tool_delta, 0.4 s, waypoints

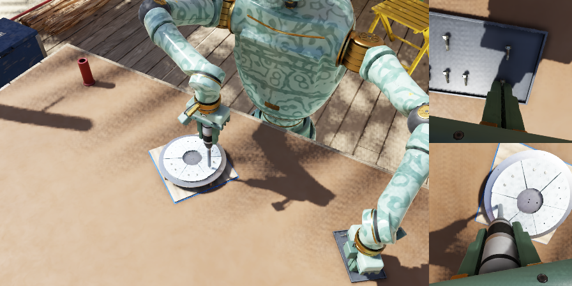R -17 793 729, 1 100 0, -87 1 50, 33. L 369 961 420, 0 100 0, 5 0 -100, 2. Base. Camera 976, 0 75 66, 100 0 0

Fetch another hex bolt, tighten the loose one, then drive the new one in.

R500499502500500500490 L500500501500500500503 B500500500
